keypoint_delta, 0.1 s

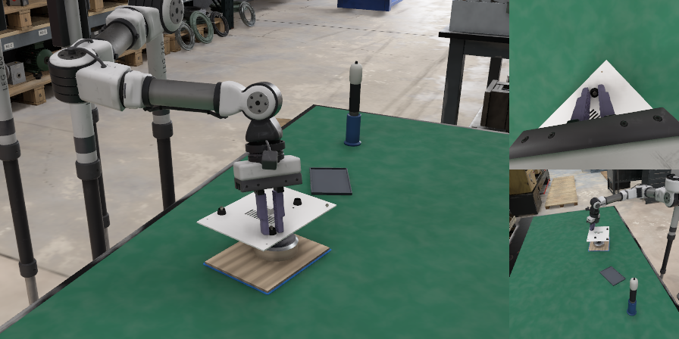R 26 558 1017, 8 97 -25, -95 0 -30, 16. Base. Camera 670, 0 40 92, 100 1 0

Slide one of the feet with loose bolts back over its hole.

R500500500496500499504500501
